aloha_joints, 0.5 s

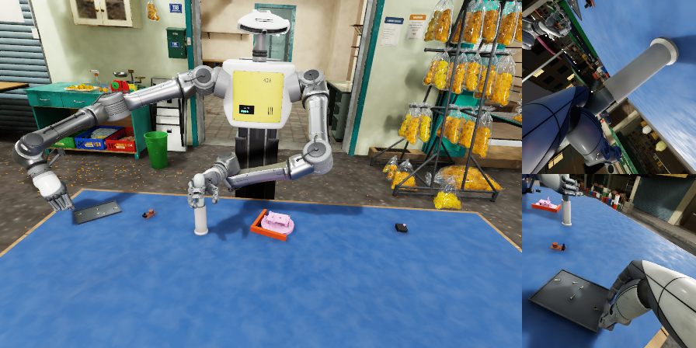R joints 31 70 -33 50 119 -77 -62, 529 -642 44, -23 21 -95, 77 64 -4, 0, tips 18 40 122, 19 62 124, 7 47 80, -11 43 71. L joints 58 13 -93 92 -31 -74 12, 626 -143 152, 96 26 -6, -25 96 13, 29, tips 13 -16 134, 16 -76 136, 6 -46 83, -11 -41 79. Torso joints 716. Base. Camera 1391 39 628, -90 -1 -43, -3 100 5
[1.020, 0.231, -1.626, 1.604, -0.540, -1.285, 0.206, 0.28, 0.013, -0.016, 0.134, 0.016, -0.076, 0.136, 0.006, -0.046, 0.083, -0.011, -0.041, 0.079, 0.544, 1.228, -0.570, 0.875, 2.076, -1.350, -1.082, 0.00, 0.018, 0.040, 0.122, 0.019, 0.062, 0.124, 0.007, 0.047, 0.080, -0.011, 0.043, 0.071, 0.716, 0.000, 0.000, 0.000]

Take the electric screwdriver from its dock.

[1.021, 0.234, -1.627, 1.605, -0.541, -1.283, 0.205, 0.18, 0.015, -0.025, 0.134, 0.016, -0.071, 0.135, 0.007, -0.047, 0.080, -0.011, -0.043, 0.071, 0.544, 1.228, -0.570, 0.876, 2.076, -1.349, -1.081, 0.00, 0.017, 0.040, 0.122, 0.019, 0.062, 0.124, 0.007, 0.047, 0.080, -0.011, 0.043, 0.072, 0.716, 0.000, 0.000, 0.000]
